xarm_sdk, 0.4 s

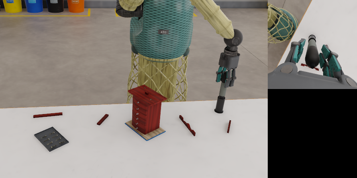R 482 318 185, 0 1 -100, 89 46 1, 54. Base. Camera 1823 -93 854, -87 -4 -49, -6 100 3
arm.set_servo_cartesian([482.3, 318.0, 184.5, 179.7, -0.5, 117.2])
arm.set_gripper_position(411)
base.move(0.0, 0.0, 0.0)

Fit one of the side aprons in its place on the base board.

arm.set_servo_cartesian([482.4, 318.1, 194.3, 179.7, -0.5, 117.2])
base.move(-0.1, 0.0, 0.0)
